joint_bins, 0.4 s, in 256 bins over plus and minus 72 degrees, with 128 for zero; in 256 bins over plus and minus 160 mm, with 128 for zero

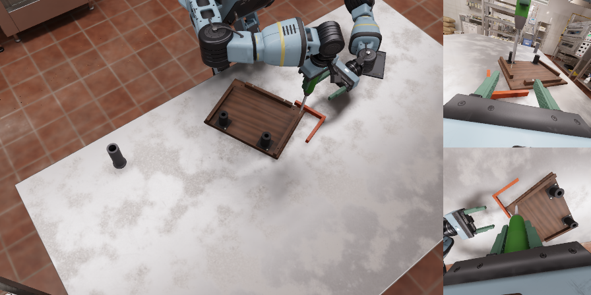R joints 128 28 -90 88 -78 96 -120, 533 -127 1000, -7 1 -100, 1 -100 -1, 33. L joints 67 30 -56 86 -50 47 -85, 512 -4 857, 1 -99 -10, -100 -1 0, 72. Torso joints 393. Base. Camera 999 -805 1961, -39 28 -88, 57 82 1

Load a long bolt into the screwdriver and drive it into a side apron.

125 132 127 130 125 126 125 0 140 116 118 123 117 119 143 238 128 128 128 128
